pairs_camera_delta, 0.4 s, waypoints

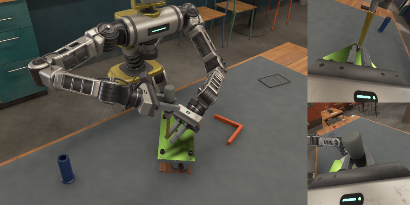R 65 6 870, 92 17 35, 19 58 -79, 33. L 59 124 965, -67 70 -25, -68 -44 59, 16. Base. Camera 785, 1 -81 -59

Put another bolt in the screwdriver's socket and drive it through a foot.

R: position x=-4 y=+2 z=-2 rotation rx=+0.0 ry=-0.6 rz=-0.3 grip=-10 | L: position x=+5 y=-8 z=+17 rotation rx=+4.7 ry=+3.2 rz=-4.3 grip=+7 | base forward=+0 left=+0 turn_left=+0.0
